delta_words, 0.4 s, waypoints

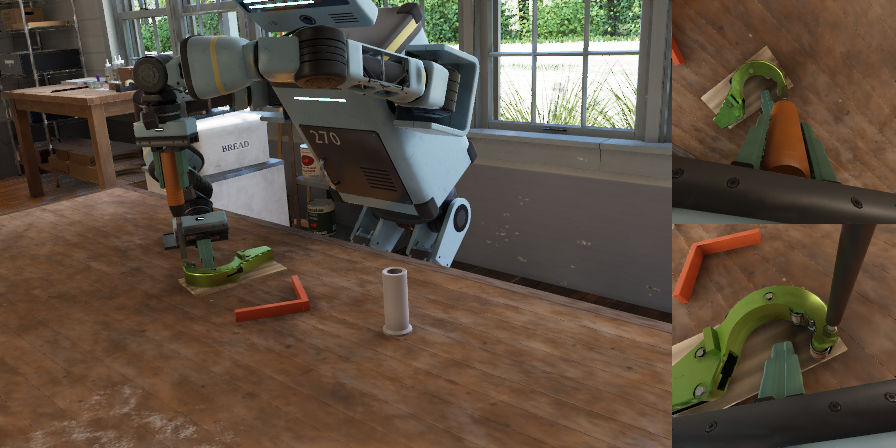R -299 483 1310, 23 64 -73, -95 -1 -31, 0. L -340 293 1292, 0 100 -1, -96 1 27, 32. Base. Camera 1264, -2 30 95, 100 7 0

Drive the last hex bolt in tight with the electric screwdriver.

R down 8 away 1 tipaway 1 L down 2 tipaway 0 close 32
